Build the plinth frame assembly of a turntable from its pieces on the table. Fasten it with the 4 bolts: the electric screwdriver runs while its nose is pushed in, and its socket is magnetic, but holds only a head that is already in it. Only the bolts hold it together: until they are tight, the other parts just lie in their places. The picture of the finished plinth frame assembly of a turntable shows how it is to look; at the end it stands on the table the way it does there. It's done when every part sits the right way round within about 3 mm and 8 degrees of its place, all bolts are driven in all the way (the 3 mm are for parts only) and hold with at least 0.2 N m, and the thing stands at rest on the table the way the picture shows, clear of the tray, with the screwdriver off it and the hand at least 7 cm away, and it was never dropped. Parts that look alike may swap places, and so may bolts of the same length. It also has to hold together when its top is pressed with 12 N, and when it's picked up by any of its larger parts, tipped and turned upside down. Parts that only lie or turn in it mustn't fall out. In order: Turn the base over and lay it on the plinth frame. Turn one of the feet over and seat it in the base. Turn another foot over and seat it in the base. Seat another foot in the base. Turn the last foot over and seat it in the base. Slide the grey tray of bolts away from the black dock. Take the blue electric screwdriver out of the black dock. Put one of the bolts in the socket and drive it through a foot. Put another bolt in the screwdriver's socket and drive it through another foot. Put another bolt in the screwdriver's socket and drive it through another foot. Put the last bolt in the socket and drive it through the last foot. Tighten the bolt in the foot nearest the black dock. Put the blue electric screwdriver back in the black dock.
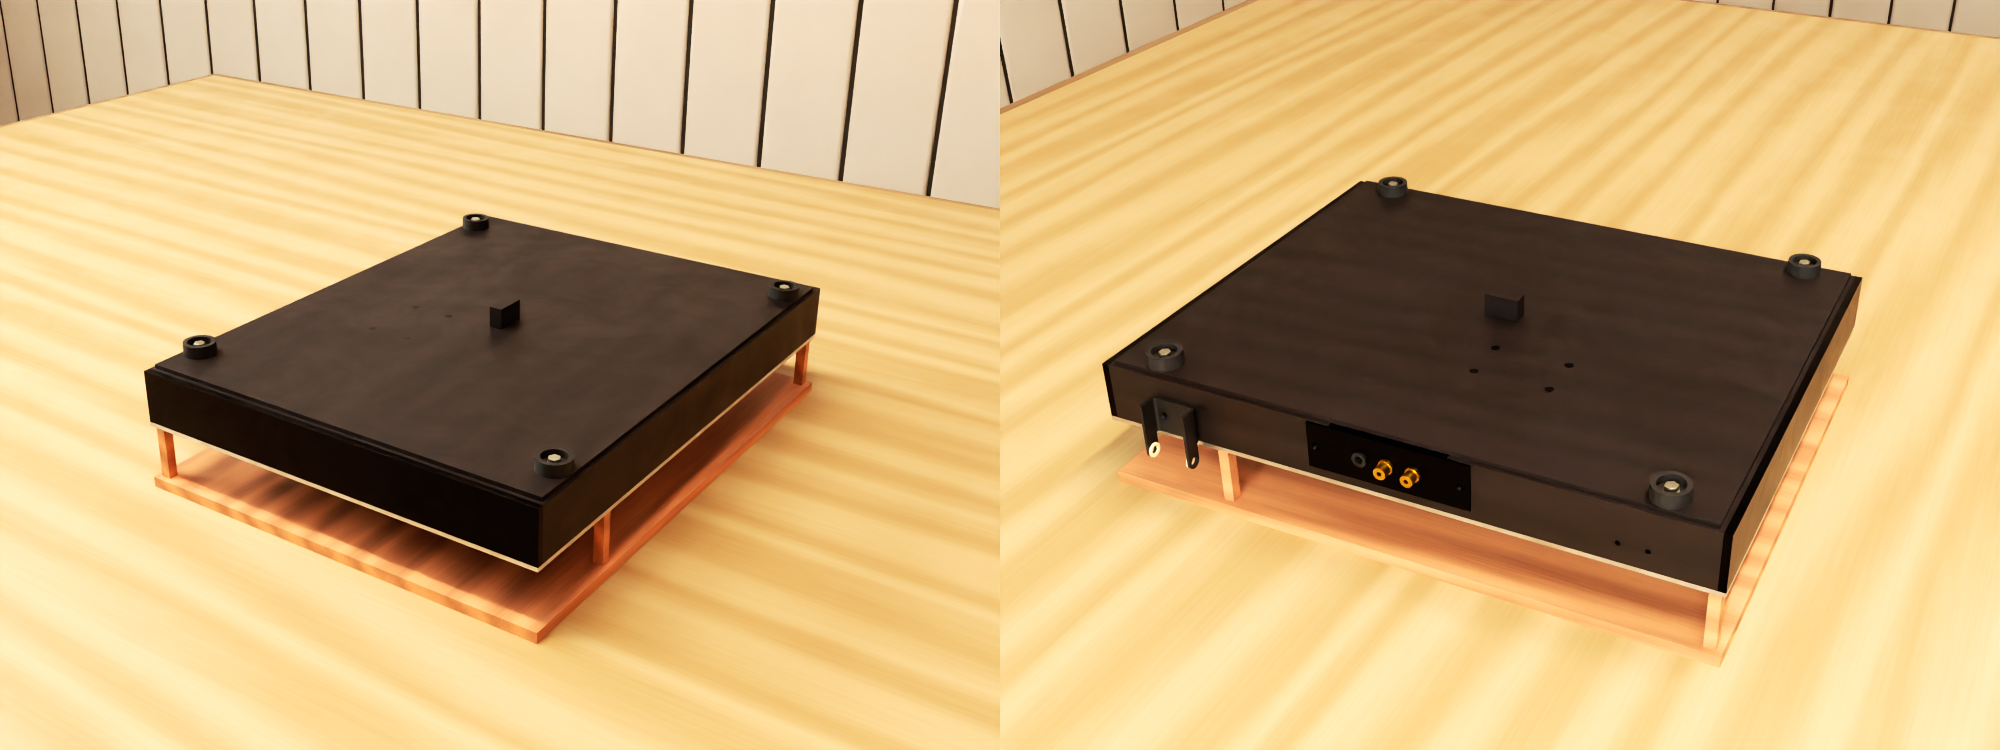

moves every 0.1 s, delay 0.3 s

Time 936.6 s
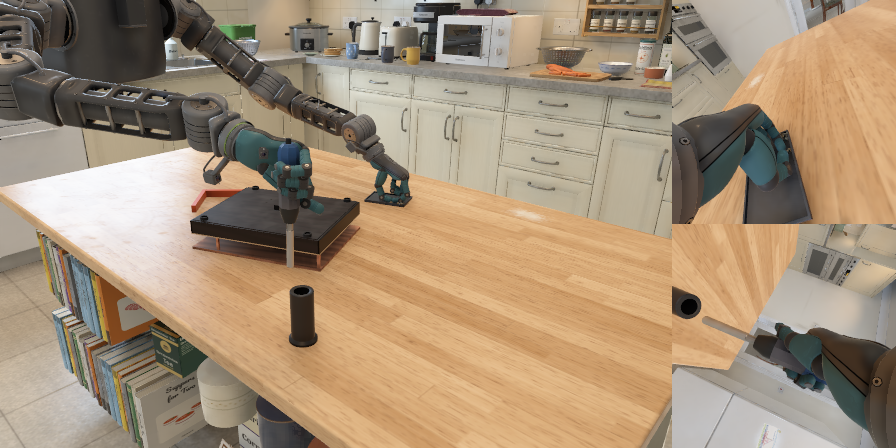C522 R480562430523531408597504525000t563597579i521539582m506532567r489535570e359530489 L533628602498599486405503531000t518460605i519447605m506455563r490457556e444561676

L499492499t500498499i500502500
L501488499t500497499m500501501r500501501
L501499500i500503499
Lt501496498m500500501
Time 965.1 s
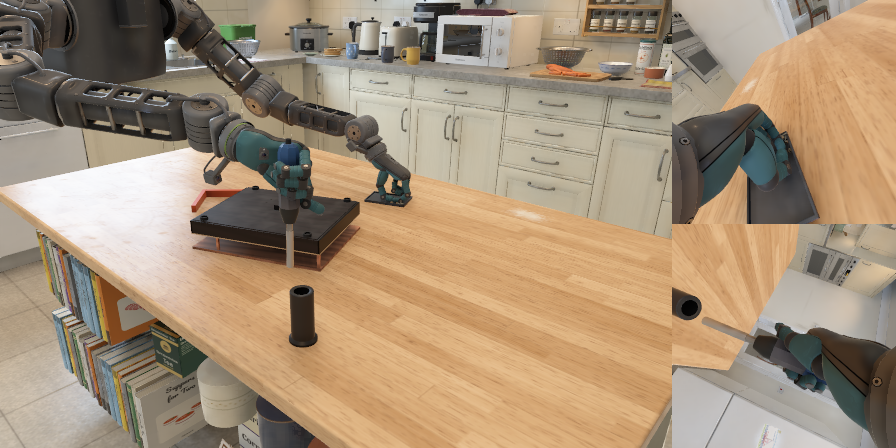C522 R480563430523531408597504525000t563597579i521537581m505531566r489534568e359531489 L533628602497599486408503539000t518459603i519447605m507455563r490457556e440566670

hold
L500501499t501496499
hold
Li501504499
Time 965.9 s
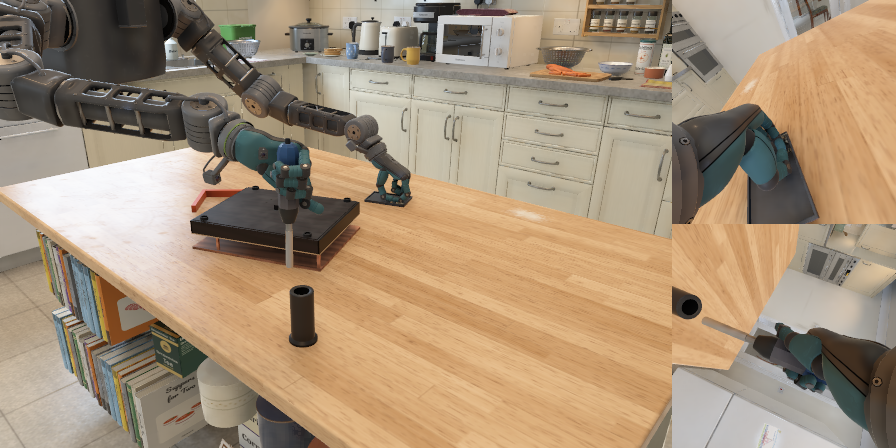C522 R480562430523531408597504525000t563597579i521537581m505531566r489534568e359531489 L534628602497599486408503539000t518458604i519447606m507455563r490457556e440566670

L499501499
L499499499t501495498
L499498499
L499497499i500505498
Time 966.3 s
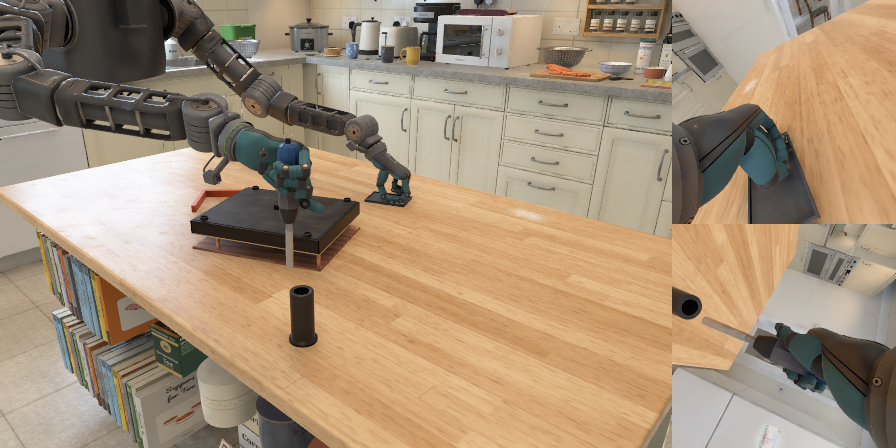C522 R480563430523531408597504525000t563597579i521537581m505531566r489534568e359531489 L534628602497599486408503539000t518458605i520448606m507455563r490457556e440566671

L500493500
L500490501t501495497
L501488500t501494497
L501488500
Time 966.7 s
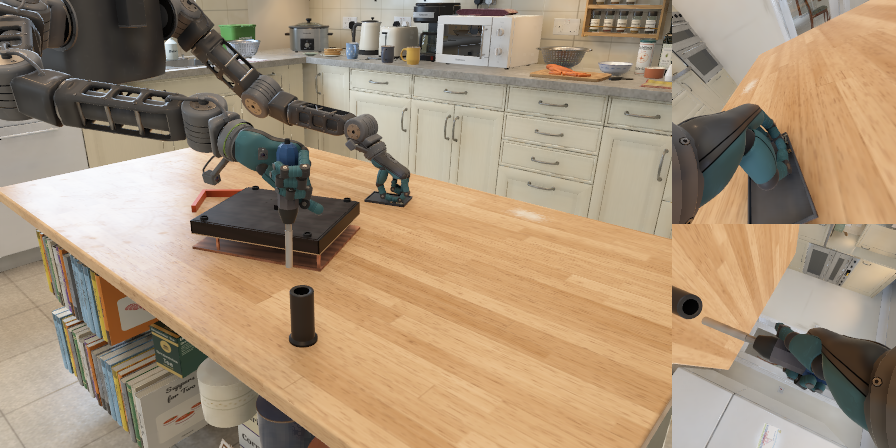C522 R480563430523531408597504525000t563597579i521537581m505531566r489534568e359531489 L533627602497599486408503539000t518458605i520447606m507455563r490457556e440566671

L501491499
hold
hold
hold
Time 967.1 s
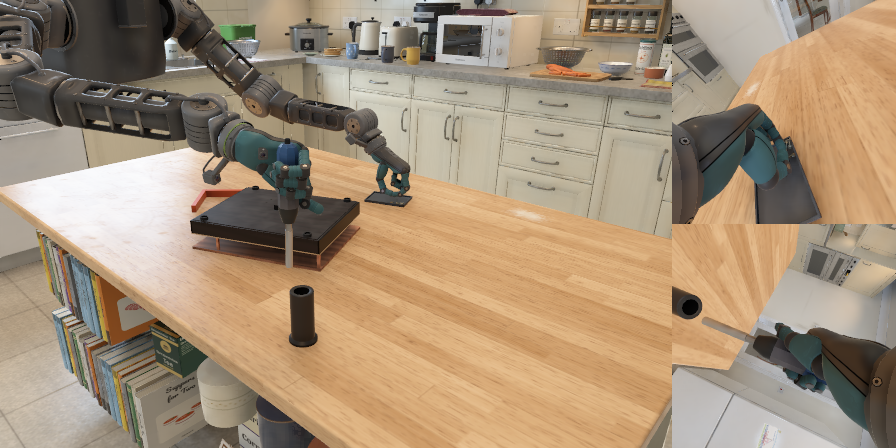C522 R480563430523531408597504525000t563597579i521537581m505531566r489534568e359531489 L533623602497599486408503539000t518458605i519448607m507455562r490457556e440566672

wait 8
L500498500t502491494i502508495m500500501r500500501
L501494500t502486491i503513492
L501492501t502487492i503511493
L501492500t501494496i501505497m499500503r500502504
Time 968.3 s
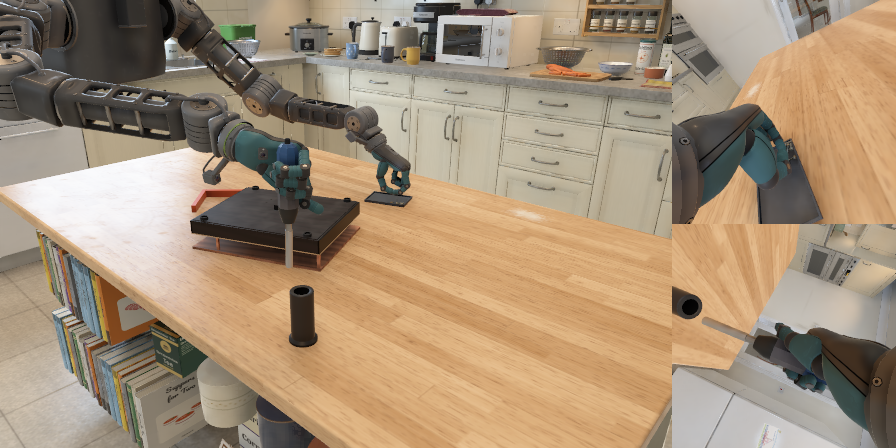C522 R480563430523531408597504525000t563597579i521537581m505531566r489534568e359531489 L533622602497599486408503539000t518458606i519448607m507455562r490457556e440566672

L501494500t500504500i499496500m499500505r500501505
Lt500508501i499493501m500501506r500502508
Li499493501
Lr500501504
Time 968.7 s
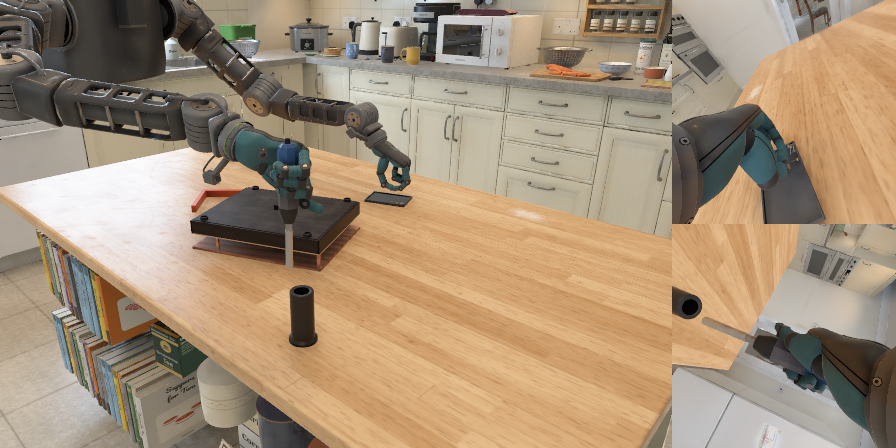C522 R480563430523531408597504525000t563597579i521537581m505531566r489534568e359531489 L533619602497599486408503539000t518458605i519448607m506455565r490458559e440566673

Lm500500502
L500500499m500500502
Lm500500502
Lm500500502
Lm500500502
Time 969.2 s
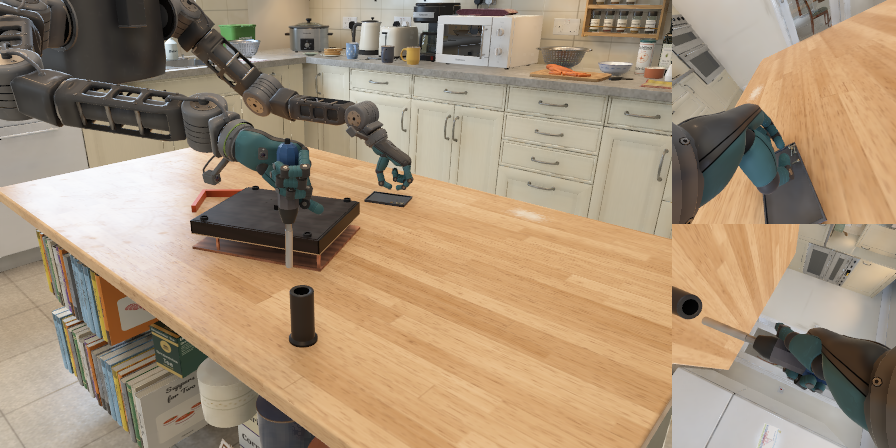C522 R480563430523531408597504525000t563597579i521537581m505531566r489534568e359531489 L534618602497599486408503539002t518466606i518440608m507456571r490460566e440566673

hold
Lm500500502
L500500500
L501500501500501500500
L501500503
L502500505500502501500
L501503507
L502504508501502501500
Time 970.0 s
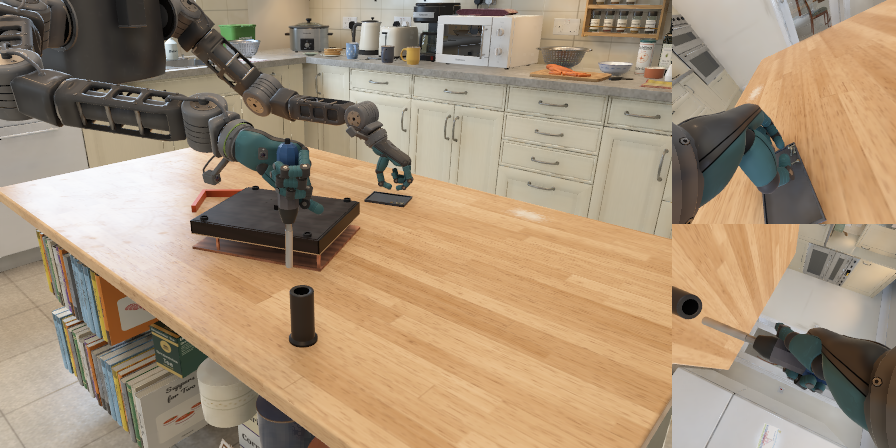C522 R480563430523531408597504525000t563597579i521537581m505531566r489534568e359531489 L534618602497599486408503540002t518466607i518440608m507456575r490460566e440566673

L501506506
L501504503500501500500
L500503501
hold
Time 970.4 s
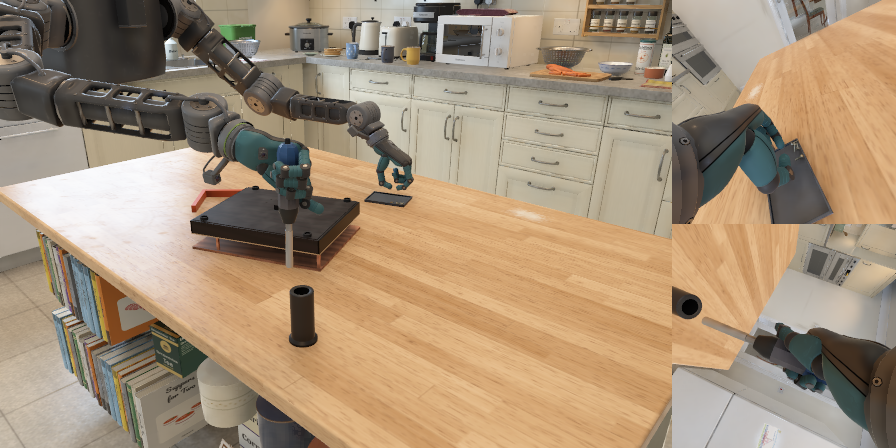C522 R480563430523531408597504525000t563597579i521537581m505531566r489534568e359531489 L534619605496599487409502542002t518466607i518440608m507456575r490460566e441565674

hold
hold
hold
hold
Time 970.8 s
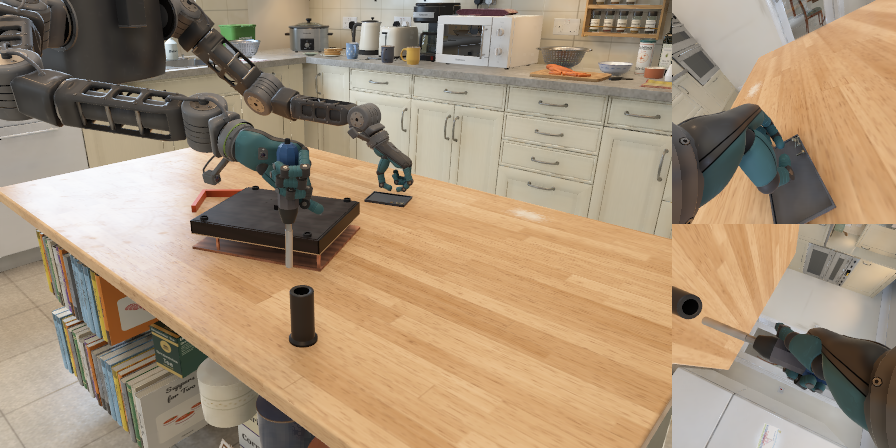C522 R480563430523531408597504525000t563597579i521537581m505531566r489534568e359531489 L534621606496599487410502543002t518466607i518440608m507456575r490460566e441565675

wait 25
L500500499
L500501498
L500502497
L499502497
L499503497
L499504496
L499504496
L499504496
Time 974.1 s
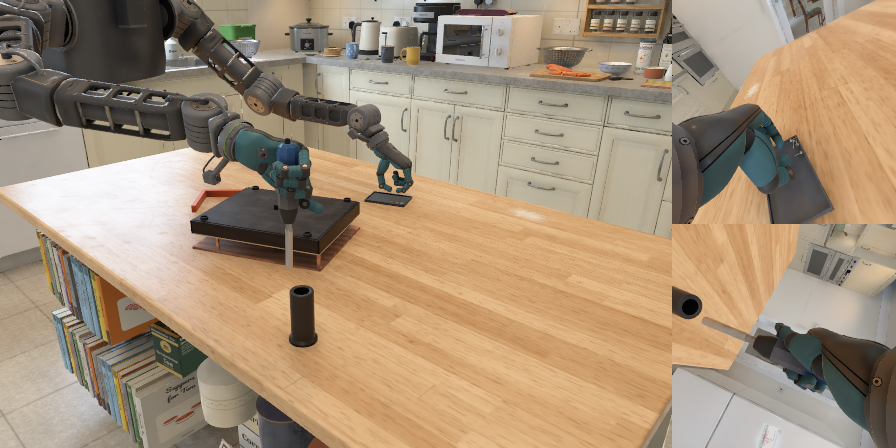C522 R480563430523531408597504525000t563597579i521537581m505531566r489534568e359531489 L534621605496599487410502543002t518466607i518440608m507456575r490460566e441565674

L499504496
L498504495500500499500
L499503495
L499504495
